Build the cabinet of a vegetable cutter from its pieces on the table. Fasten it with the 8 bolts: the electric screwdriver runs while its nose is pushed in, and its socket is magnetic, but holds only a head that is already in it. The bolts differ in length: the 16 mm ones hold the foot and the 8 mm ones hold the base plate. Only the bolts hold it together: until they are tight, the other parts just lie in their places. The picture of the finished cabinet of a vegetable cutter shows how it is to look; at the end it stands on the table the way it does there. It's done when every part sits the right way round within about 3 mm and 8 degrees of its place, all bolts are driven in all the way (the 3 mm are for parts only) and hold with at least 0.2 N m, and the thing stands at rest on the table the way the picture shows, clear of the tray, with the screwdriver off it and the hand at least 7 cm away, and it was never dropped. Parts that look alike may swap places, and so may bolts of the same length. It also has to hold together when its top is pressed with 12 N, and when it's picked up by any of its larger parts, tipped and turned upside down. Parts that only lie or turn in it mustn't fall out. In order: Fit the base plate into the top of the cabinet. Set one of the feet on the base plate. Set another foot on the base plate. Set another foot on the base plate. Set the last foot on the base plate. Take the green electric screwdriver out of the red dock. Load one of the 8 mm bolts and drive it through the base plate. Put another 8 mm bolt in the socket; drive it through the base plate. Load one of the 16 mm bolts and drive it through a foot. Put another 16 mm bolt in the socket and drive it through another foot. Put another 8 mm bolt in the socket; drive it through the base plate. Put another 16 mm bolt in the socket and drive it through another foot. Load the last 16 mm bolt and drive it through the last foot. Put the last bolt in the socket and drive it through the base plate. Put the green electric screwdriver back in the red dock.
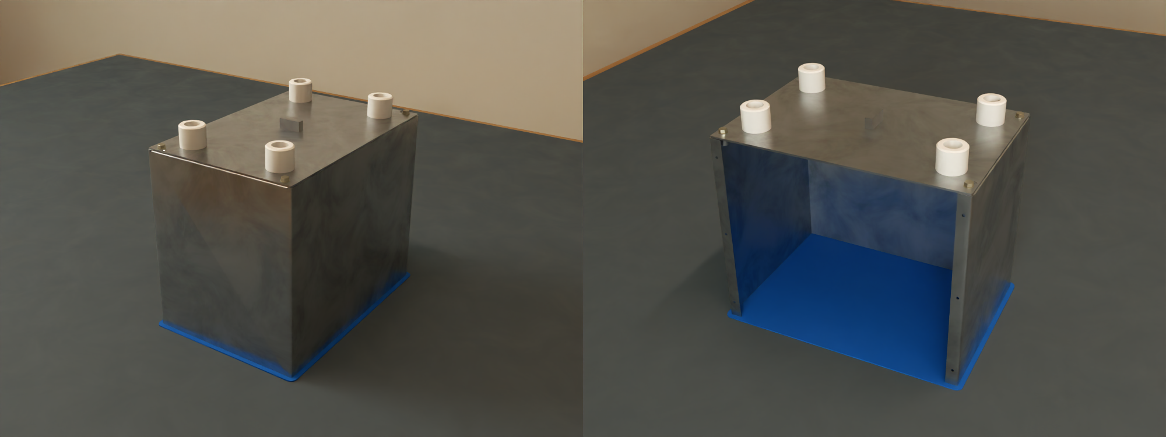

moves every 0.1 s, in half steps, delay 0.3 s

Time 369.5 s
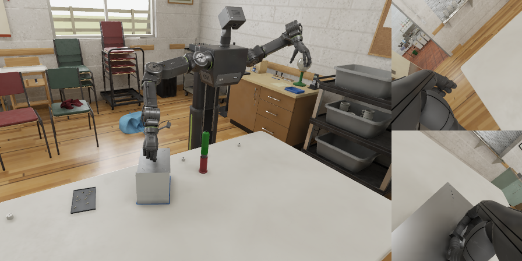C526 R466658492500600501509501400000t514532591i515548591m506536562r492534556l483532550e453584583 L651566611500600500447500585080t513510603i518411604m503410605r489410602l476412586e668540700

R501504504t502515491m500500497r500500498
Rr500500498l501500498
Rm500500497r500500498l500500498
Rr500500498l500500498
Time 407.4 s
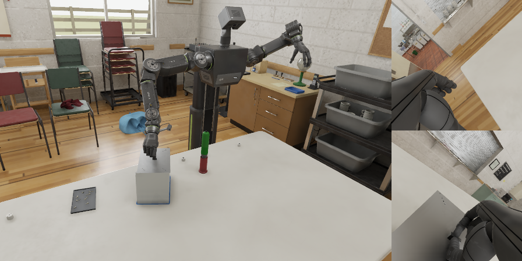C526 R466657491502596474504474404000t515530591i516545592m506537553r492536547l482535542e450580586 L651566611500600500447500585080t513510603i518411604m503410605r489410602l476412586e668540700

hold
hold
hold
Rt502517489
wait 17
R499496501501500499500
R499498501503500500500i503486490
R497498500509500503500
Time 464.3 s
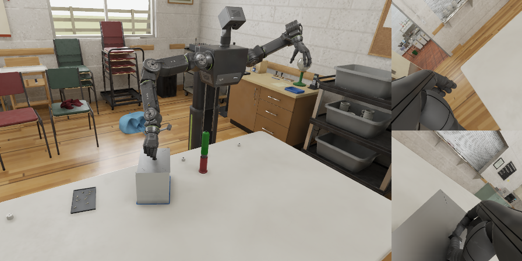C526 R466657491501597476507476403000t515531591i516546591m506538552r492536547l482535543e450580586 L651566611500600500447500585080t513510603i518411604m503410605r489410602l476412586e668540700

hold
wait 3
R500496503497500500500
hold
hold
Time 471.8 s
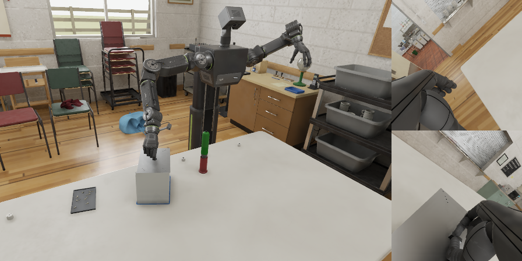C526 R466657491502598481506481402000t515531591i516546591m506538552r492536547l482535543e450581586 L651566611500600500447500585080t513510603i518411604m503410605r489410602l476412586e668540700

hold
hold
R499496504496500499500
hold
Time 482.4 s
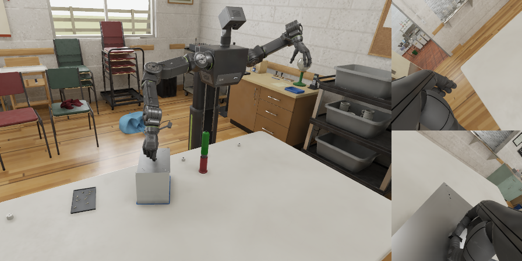C526 R466657492501600500503500400000t514532591i516546591m506538552r492536547l482535543e452584584 L652567611500600500447499585080t513510603i518411604m503410605r489410602l476412586e668540700

Rt501508495i502491494
Rt500501500i500499500
Rt500499500i500501500
Rt500498500i500501500
Rt500497500i500501499
Rt500496500i500501499
Rt500494500i499504499m500499503r500500501l500499501
Ri499505500m500499506r500498505l500498505
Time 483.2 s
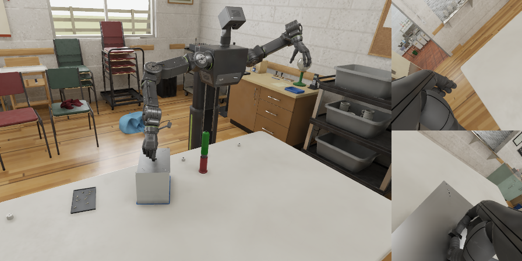C526 R465658493501600500502500400000t514531591i515549592m506538552r492536547l482535543e452584584 L651566611500600500447500585080t513510603i518411604m503410605r489410602l476412586e668540700

Rm500499507r500499504l500499504
Ri500501501r500499503
Rm499500504r500498503l500500501
Ri500499500r500498503l500500501
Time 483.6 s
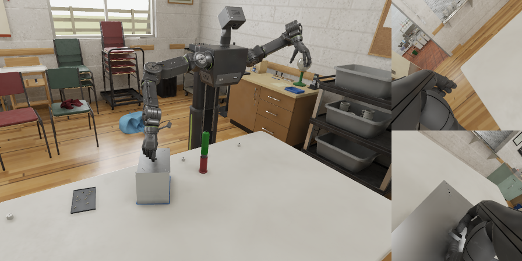C526 R465658493500600501502501400007t514525590i515554591m506536556r492535550l482533545e452584584 L651566611500600500447500585080t513510603i518411604m503410605r489410602l476412586e668540700

Rm500500502l500500501
Rr500501502l501499503
R500492503r500501502
R500486503r500501501l500500501
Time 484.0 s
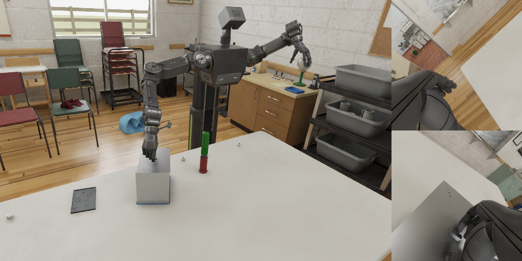C526 R465658493500600500502500400008t514525591i515554592m505536561r492533554l482533548e452584584 L651566611500600500447500585080t513510603i518411604m503410605r489410602l476412586e668540700

R501476501l500500501
R503468503
R503468503
R503472503
R500480503
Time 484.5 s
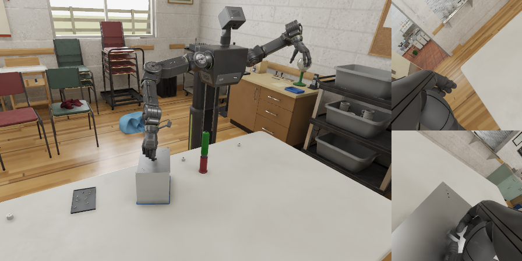C526 R465656493500600500502500400008t514525591i515554592m506536562r492534555l482533550e452583584 L651566611500600500447500585080t513510603i518411604m503410605r489410602l476412586e668540700

hold
hold
hold
hold
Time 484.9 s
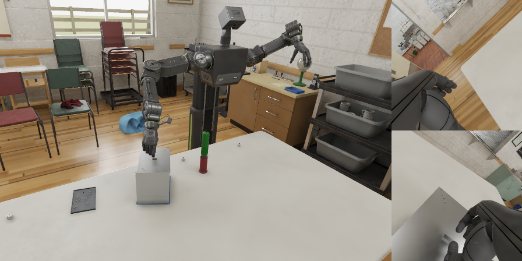C526 R466652493500600500502500400008t514525591i515554592m506536562r492534555l482533550e451581585 L651566611500600500447500585080t513510603i518411604m503410605r489410602l476412586e668540700

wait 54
R501502501500498500500
R503510500500494500500
R504520499500490500500
R503526500500490500500
R501526501
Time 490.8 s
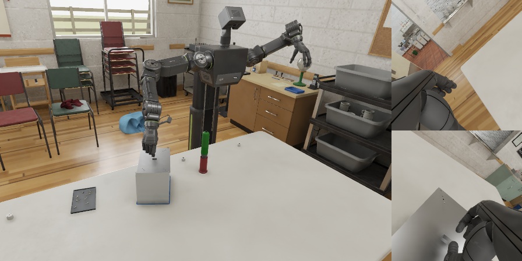C526 R466652492500600501503500400008t514525591i515554592m506536562r492534555l482533550e451581585 L651566611500600500447500585080t513510603i518411604m503410605r489410602l476412586e668540700

R500522503500496500500
R500516503
R500510503
R500506503
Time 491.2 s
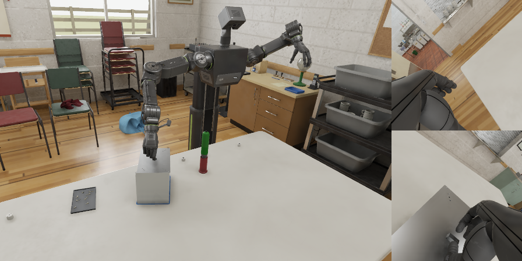C526 R466656492501600501508501400008t514525591i515554592m506536562r492534555l482533550e452583584 L651566611500600500447500585080t513510603i518411604m503410605r489410602l476412586e668540700

R500504503
hold
hold
hold
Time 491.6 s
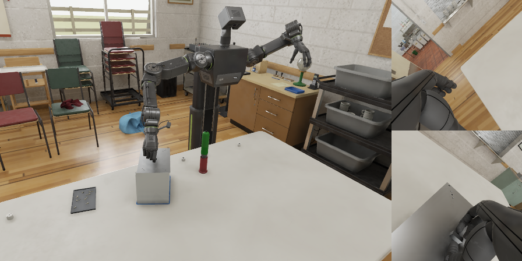C526 R466658492501600501509501400008t514525591i515554591m506536562r492534555l482533550e453585583 L651566611500600500447500585080t513510603i518411604m503410605r489410602l476412586e668540700

Ri500500501
hold
Rt501501500
hold
Rt500502500i500498501
Rt500504500i500496501
R501502504
Ri501495500
Rt500502500i501495500
R500502503t500502500
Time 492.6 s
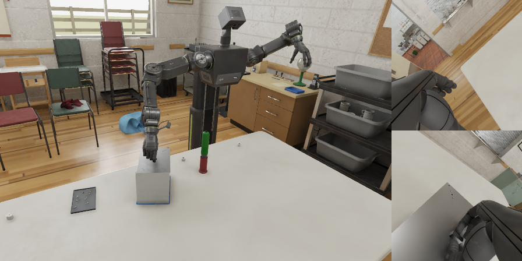C526 R466658492501600501508501400004t515527590i515551591m506536562r492534555l482533550e453585583 L651566611500600500447500585080t513510603i518411604m503410605r489410602l476412586e668540700

Rt500503500i500501500
R500504503t500503500
Rt500504500
Rt501504498i501495498l500500499
Rt501509494i502488494m500500498r500500498l501500498
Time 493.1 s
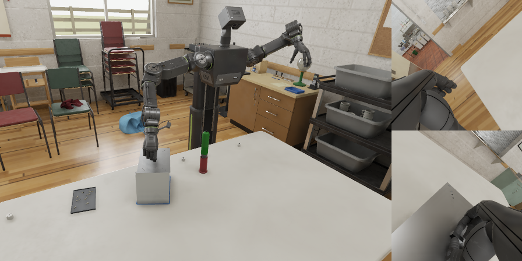C526 R466658492501600501508501400000t515530590i516547591m506536562r492534555l482533550e453585583 L651566611500600500447500585080t513510603i518411604m503410605r489410602l476412586e668540700

Rt502513491i503484490m500500497
R500504503i503485491r500500497l501500498
Rt502514491m500500497l501500498
Rm500500497r500500498
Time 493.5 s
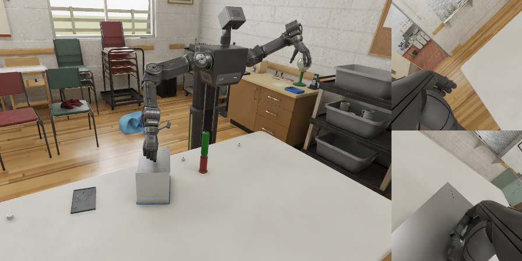C526 R466658492501600501508501400000t515532590i516547590m506536562r492534555l482533550e453585583 L652566611500600500447500585080t513510603i518411604m503410605r489410602l476412586e668540700

Rr500500498l500500498
Rm500500497r500500498l500500498
Rr500500498l500500498
Rm500500497r500500498l500500498
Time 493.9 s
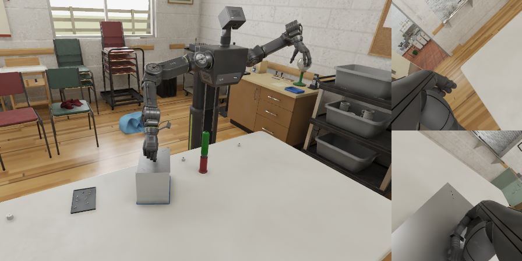C526 R466658492501600500509500400000t514532590i516547590m506536557r492533551l483533547e453585583 L652566611500600500447500585080t513510603i518411604m503410605r489410602l476412586e668540700

Rm500501498r500501498l500501498
hold
Rm500501499
Rr500501499l500501499
hold
hold
Rr499501499l500501500
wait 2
Rr500501500
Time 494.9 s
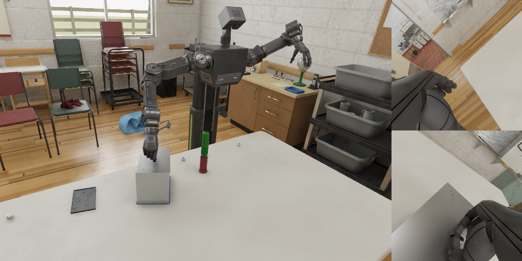C526 R466658492501600500509500400000t514532590i516547591m506538553r491536547l482535543e453585583 L652566611500600500447500585080t513510603i518411604m503410605r489410602l476412586e668540700

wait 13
R500504503499500501500
R499502504494500500500
R499502504489500500500
R499500504484500499500
R499498504482502499500
R499496504482500499500
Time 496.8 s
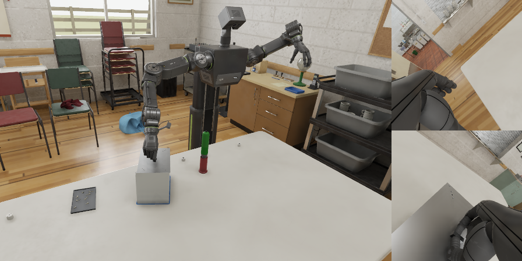C526 R466658492501600499509498400000t514532590i516547591m506538553r491536547l482535543e453585583 L652566611500600500447500585080t513510603i518411604m503410605r489410602l476412586e668540700

R499496504482500499500
R500494503483500497500
R499494501484500499500
R500494503i503485489
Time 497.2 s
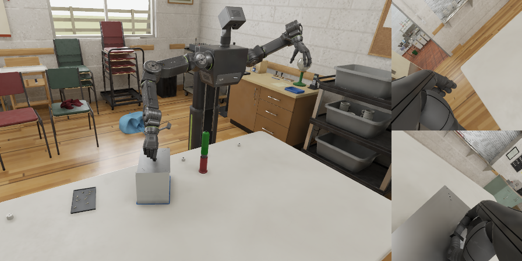C526 R466658492501599489508489401000t514532590i516547591m506538553r491536547l482535543e451583585 L652566611500600500447500585080t513510603i518411604m503410605r489410602l476412586e668540700

R497494503493500499500
R497496503496502499500
R496496504497504500500
R496496504497506500500
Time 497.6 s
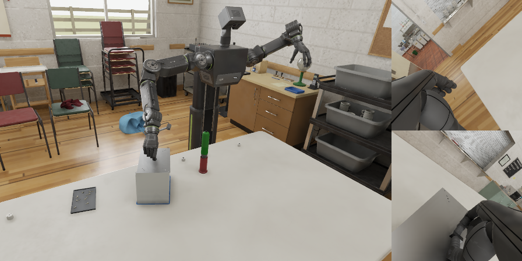C526 R466658492502598482508482402000t515532590i516546592m506538553r491536547l482535543e450581586 L651566611500600500447500585080t513510603i518411604m503410605r489410602l476412586e668540700

R496496504499506501500
R496496504t502514492
R500496503500498500500
Ri503485488
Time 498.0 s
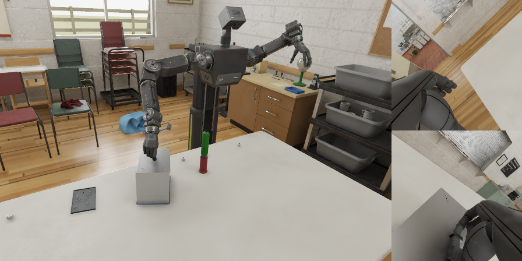C526 R466658492501598480506480402000t515532590i516546592m506538553r491536547l482535543e450581586 L652566611500600500447500585080t513510603i518411604m503410605r489410602l476412586e668540700

hold
R499496504
Rt502514492
hold
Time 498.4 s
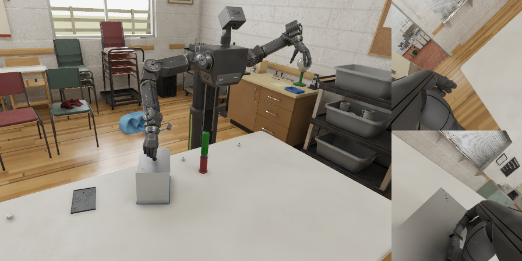C526 R466658492501598481506481402000t515532590i516546592m506538553r491536547l482535543e450581586 L651566611500600500447500585080t513510603i518411604m503410605r489410602l476412586e668540700

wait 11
Ri504485487
hold
Rt502513493
hold
hold
hold
Ri504484487
hold
hold
hold
hold
R497496503503500500500t501513493
hold
R499496501506500500500
R499496501501500501500
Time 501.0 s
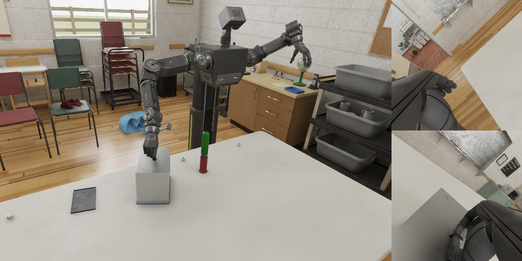C526 R466658492502598481506481402000t515532590i516546592m506538553r491536547l482535543e450580586 L651566611500600500447500585080t513510603i518411604m503410605r489410602l476412586e668540700

R499494501496500501500
R497494503490500499500
R497492503487500499500
R500496503501500501500
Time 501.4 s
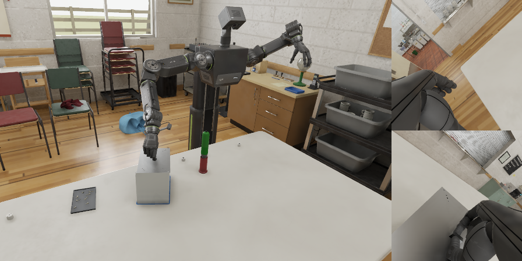C526 R466658492501599484506483402000t515532590i516546592m506538553r491536547l482535543e450581586 L652566611500600500447500585080t513510603i518411604m503410605r489410602l476412586e668540700

hold
hold
hold
hold
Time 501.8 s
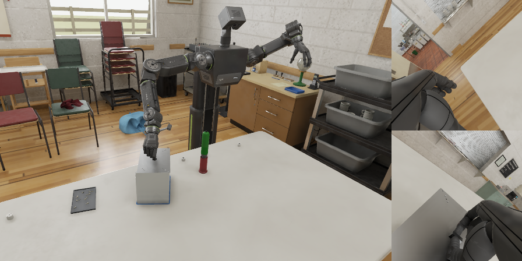C526 R466658492501598481506480402000t515531590i516546592m506538553r491536547l482535543e450581586 L652566611500600500447500585080t513510603i518411604m503410605r489410602l476412586e668540700

R500496503499500499500
hold
hold
hold
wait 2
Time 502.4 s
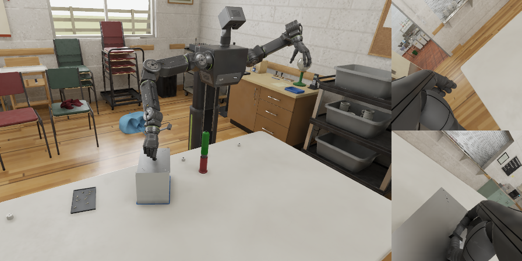C526 R466658492501598482506482402000t515531590i516546592m506538553r491536547l482535543e450581586 L651566611500600500447500585080t513510603i518411604m503410605r489410602l476412586e668540700

Ri504485486
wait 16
Rt501513493
R500496503501500499500
hold
R500496503497500497500
R500496503493500499500
R500494503487500499500
R500494503486500500500
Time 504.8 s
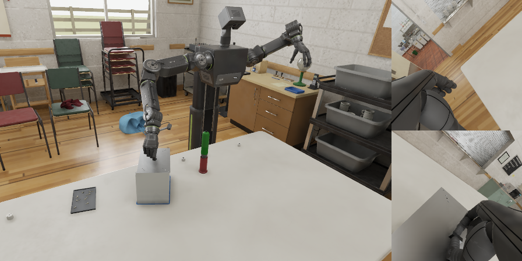C526 R466658492501599483506483402000t515531590i516546592m506538553r491536547l482535543e450581586 L651566611500600500447500585080t513510603i518411604m503410605r489410602l476412586e668540700

R500494503487498499500
R500494503490498499500
hold
Rt501515492
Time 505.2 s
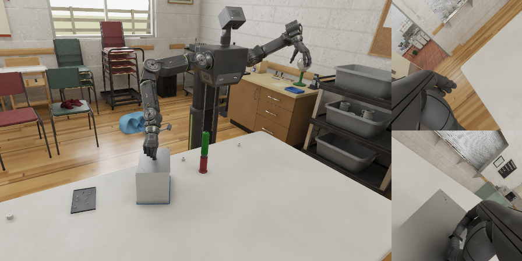C526 R466657491502597477505477403000t515531591i516546591m506538553r491536547l482535543e450580586 L651566611500600500447500585080t513510603i518411604m503410605r489410602l476412586e668540700

hold
hold
hold
hold
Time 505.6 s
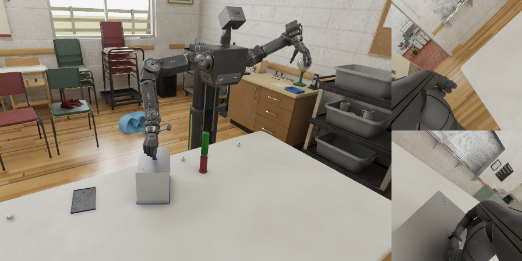C526 R466657491502597474506474404000t515530591i516546591m506538553r491536547l482535543e450580586 L651566611500600500447500585080t513510603i518411604m503410605r489410602l476412586e668540700

hold
hold
hold
hold
Rt501515491i504485487
hold
hold
hold
hold
hold
hold
hold
hold
Ri504485488
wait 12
R500496503500500500500
R499498501504502501500
R499498501511502503500
R500498500513500501500
R501500501i503486488
R500498503
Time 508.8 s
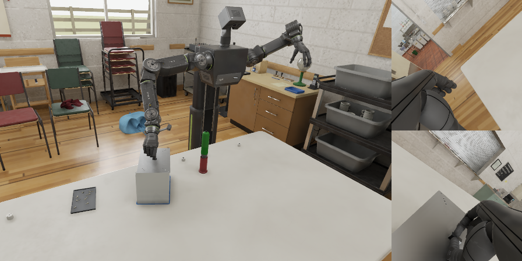C526 R466657491502597475506475403000t515530591i516546591m506538553r491536547l482535543e450580586 L651566611500600500447500585080t513510603i518411604m503410605r489410602l476412586e668540700

R500498503494500500500t501516490i503486489
R500496503489500500500
R501496504487500499500
R501496504489498497500
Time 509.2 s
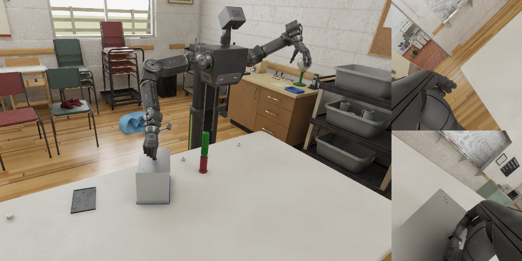C526 R466657491502598481506481402000t515531591i516545591m506538553r491536547l482535543e450581586 L651566611500600500447500585080t513510603i518411604m503410605r489410602l476412586e668540700

hold
hold
hold
R500496503
